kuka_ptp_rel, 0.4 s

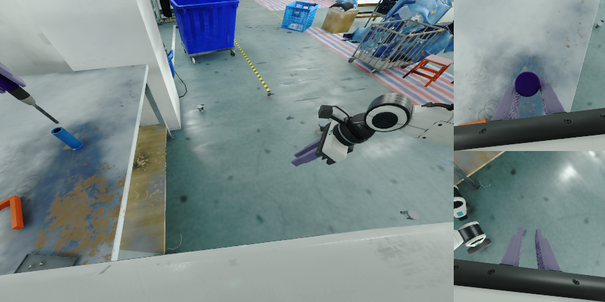R joints 63 80 -74 123 83 -64 -9, 404 -284 86, 21 27 -94, 78 -62 0, 24. L joints 80 50 -37 58 46 -97 24, 616 573 291, 40 22 -89, 54 -84 3, 37. Torso joints 330. Base. Head -6 54. Camera 143 -7 529, 59 -6 -81, -10 -99 0

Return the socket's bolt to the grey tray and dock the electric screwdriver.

L: PTP_REL {A1 0.75, A2 -1.55, A3 -0.80, A4 -8.11, A5 -2.91, A6 4.87, A7 -2.73}
L: GRIP(0.0)
